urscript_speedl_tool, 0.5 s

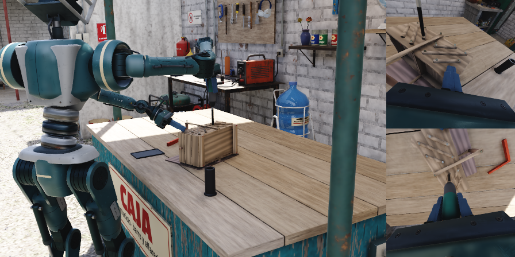R 79 271 1824, 14 99 9, -57 0 82, 32. L -61 431 1747, 86 47 -19, -22 1 -98, 0. Base. Camera 599, -1 24 97, 100 3 0

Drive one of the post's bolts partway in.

speedl(in_tool([-0.063, -0.035, -0.018, 0.00, 0.00, 0.00]), a=5) # right
rq_move(255) # right
speedl(in_tool([0.000, 0.000, 0.000, 0.00, 0.00, 0.00]), a=5) # left
rq_move(255) # left
set_base([0.000, 0.000, 0.000])
